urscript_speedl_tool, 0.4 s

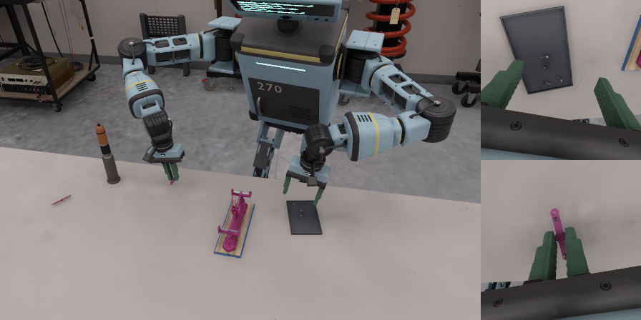R -235 811 993, 15 99 -5, -97 16 18, 12. L 182 752 830, -13 99 6, -92 -14 36, 85. Base. Camera 861, 0 60 80, 100 0 0

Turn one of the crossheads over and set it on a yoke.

speedl(in_tool([0.023, -0.146, -0.102, 1.17, 0.21, 0.17]), a=5) # right
rq_move(255) # right
speedl(in_tool([-0.005, 0.081, -0.016, -0.47, -0.22, -1.67]), a=5) # left
rq_move(57) # left
set_base([0.000, 0.000, 0.000])
